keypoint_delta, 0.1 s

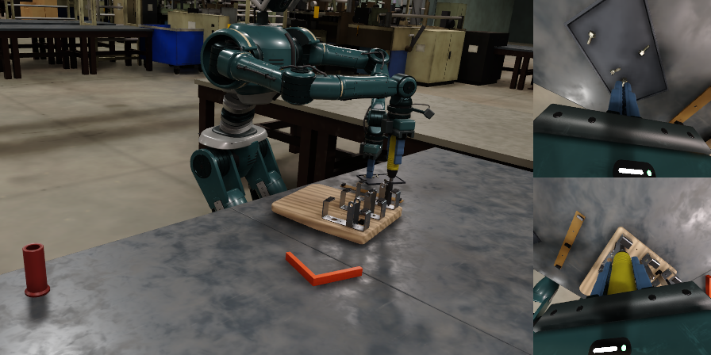R 392 410 1416, 3 100 -1, 23 -2 -97, 33. L 407 578 1762, 0 100 0, -38 0 -92, 3. Base. Camera 1353, 2 33 94, 100 -5 0

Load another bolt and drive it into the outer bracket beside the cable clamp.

R500503500508499468492501532 L500500500502500504498500496 B500500500
